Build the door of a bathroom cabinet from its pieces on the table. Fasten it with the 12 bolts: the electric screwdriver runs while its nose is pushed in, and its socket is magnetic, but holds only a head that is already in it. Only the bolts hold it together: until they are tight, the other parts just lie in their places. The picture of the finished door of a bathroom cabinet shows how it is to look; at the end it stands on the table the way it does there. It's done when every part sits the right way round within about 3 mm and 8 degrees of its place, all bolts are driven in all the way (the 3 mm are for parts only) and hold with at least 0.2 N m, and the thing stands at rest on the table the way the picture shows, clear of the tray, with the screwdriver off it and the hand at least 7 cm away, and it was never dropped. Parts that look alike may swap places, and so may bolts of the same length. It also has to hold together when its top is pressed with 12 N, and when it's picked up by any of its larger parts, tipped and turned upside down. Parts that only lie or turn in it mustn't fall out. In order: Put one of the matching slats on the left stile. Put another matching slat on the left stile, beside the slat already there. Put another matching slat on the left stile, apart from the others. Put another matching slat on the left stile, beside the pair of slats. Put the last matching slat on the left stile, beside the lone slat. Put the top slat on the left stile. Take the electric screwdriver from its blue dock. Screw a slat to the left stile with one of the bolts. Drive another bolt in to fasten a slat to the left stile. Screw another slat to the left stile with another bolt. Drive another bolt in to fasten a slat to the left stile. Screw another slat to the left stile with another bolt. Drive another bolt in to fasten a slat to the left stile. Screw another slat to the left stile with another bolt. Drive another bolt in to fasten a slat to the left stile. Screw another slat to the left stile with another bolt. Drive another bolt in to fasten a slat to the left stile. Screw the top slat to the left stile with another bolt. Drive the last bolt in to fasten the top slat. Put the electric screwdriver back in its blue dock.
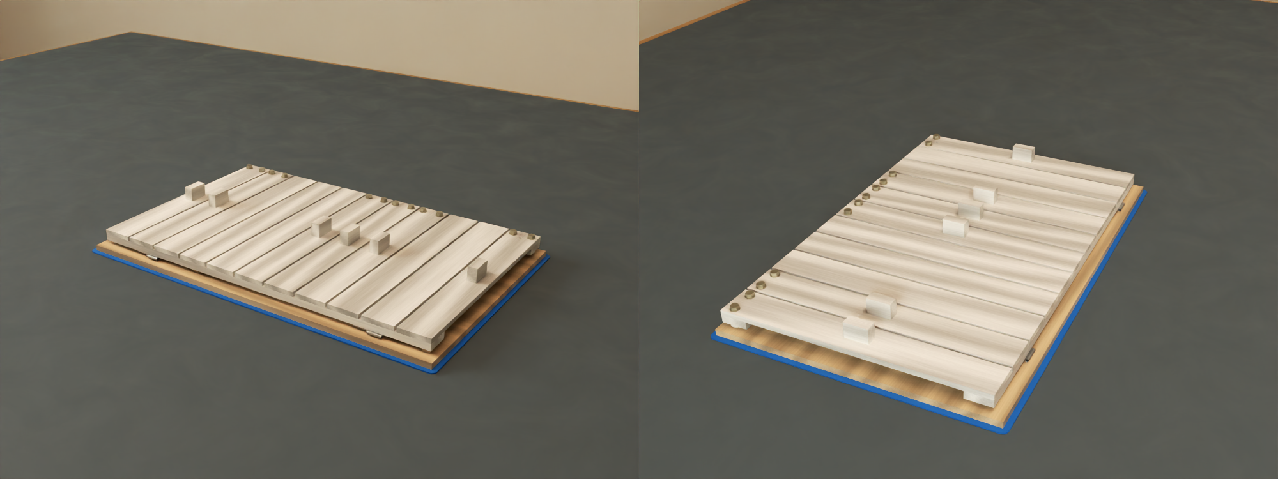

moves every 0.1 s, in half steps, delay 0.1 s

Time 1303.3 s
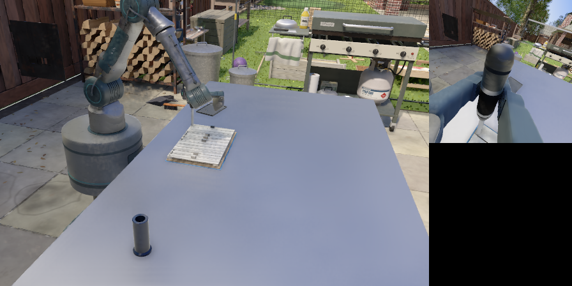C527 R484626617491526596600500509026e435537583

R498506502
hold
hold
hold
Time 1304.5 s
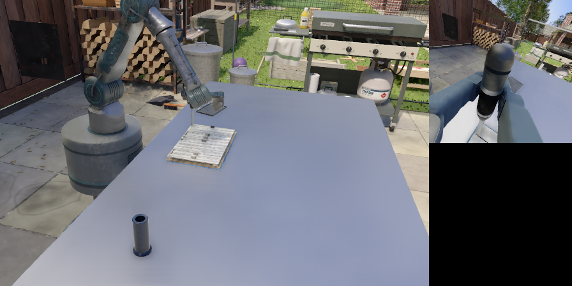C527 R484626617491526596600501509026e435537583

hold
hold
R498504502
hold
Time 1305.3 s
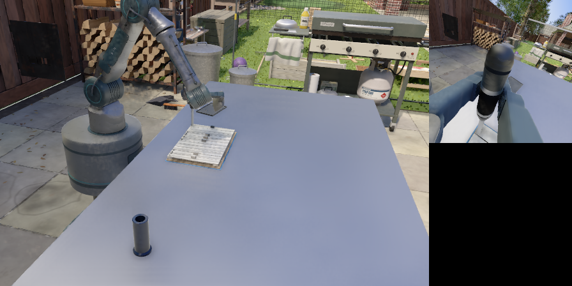C527 R484627617491527596600501509026e435537583

hold
hold
hold
hold
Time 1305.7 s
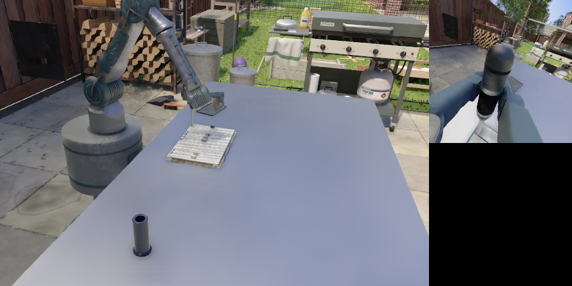C527 R484627617491527596600501509026e435537583

hold
hold
hold
hold
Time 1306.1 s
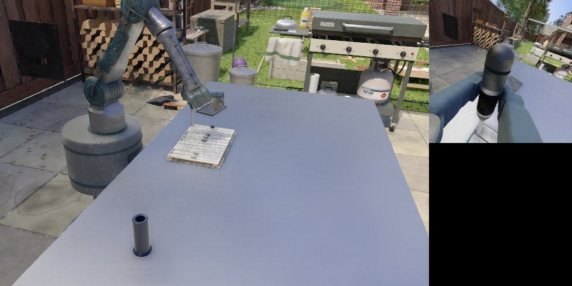C527 R484627617491527596600501509026e435537583

hold
hold
hold
hold
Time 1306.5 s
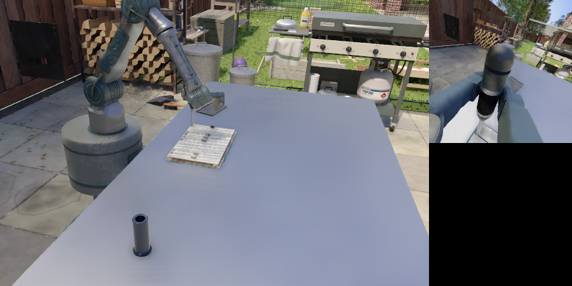C527 R484627617490527596600501510026e435538583

hold
hold
hold
hold
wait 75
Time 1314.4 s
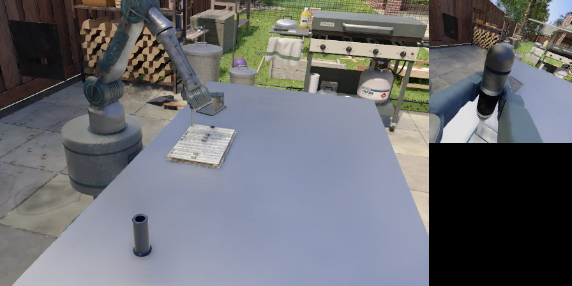C527 R484627617491527596600501509026e435537583

R498500502
R498496502
R496492502
R496492502
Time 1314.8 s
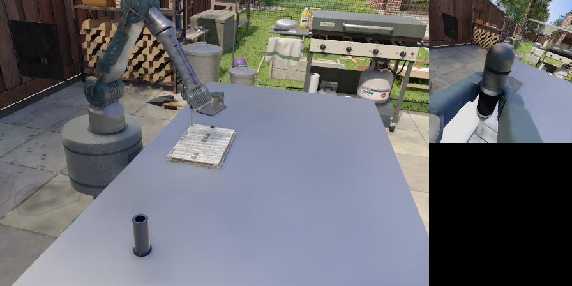C527 R484626617491527596600501509026e435537583

R496490500
R498484500
R498476502
R500474502
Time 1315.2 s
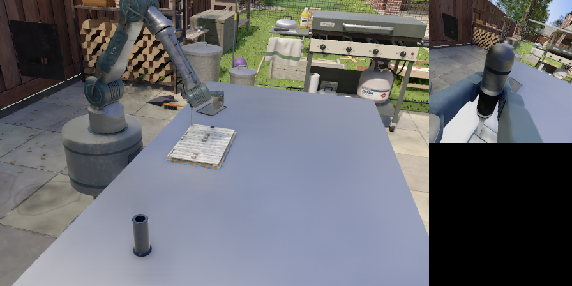C527 R484625617491526596600500509026e434537584

R498476504
R495480510496496498500
R488484523491494493500
R484486543485490489500
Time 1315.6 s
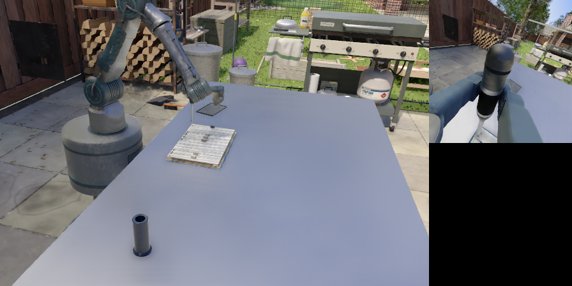C527 R484620618490527596600500510026e431535586

R480488562482486486500
R480492580476482482500
R478498591475482481500
R475504597474482479500
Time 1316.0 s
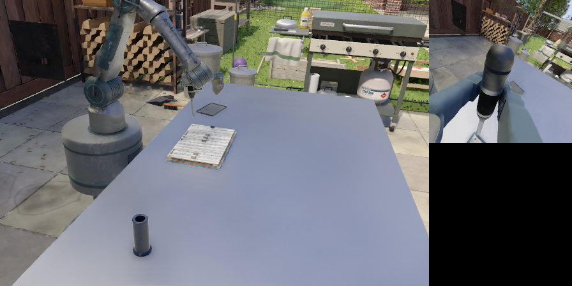C527 R481619630485540590598492520026e423530595

R476510597475482478500
R476516596476482477500
R475520593479482476500
R472522589480482476500
